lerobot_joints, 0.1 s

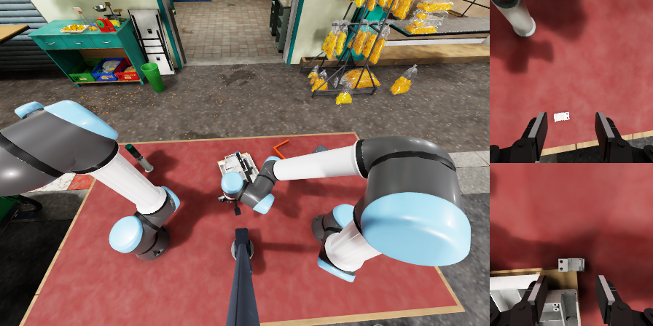R joints 58 10 127 145 98 44, 228 35 73, 19 4 -98, -23 97 0, 50. L joints -55 5 106 95 92 32, 417 705 189, -17 -19 -97, -98 7 16, 50. Camera -89 -5 852, 56 -4 -83, -6 -100 0
{"right_j1.pos": 57.9, "right_j2.pos": 10.3, "right_j3.pos": 126.6, "right_j4.pos": 144.6, "right_j5.pos": 98.3, "right_j6.pos": 44.1, "right_grip.pos": 59, "left_j1.pos": -54.5, "left_j2.pos": 4.8, "left_j3.pos": 105.8, "left_j4.pos": 95.2, "left_j5.pos": 92.3, "left_j6.pos": 32.4, "left_grip.pos": 58}

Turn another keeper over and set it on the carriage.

{"right_j1.pos": 57.8, "right_j2.pos": 10.7, "right_j3.pos": 126.8, "right_j4.pos": 145.3, "right_j5.pos": 98.3, "right_j6.pos": 44.0, "right_grip.pos": 62, "left_j1.pos": -54.5, "left_j2.pos": 4.9, "left_j3.pos": 105.8, "left_j4.pos": 95.2, "left_j5.pos": 92.3, "left_j6.pos": 32.4, "left_grip.pos": 58}
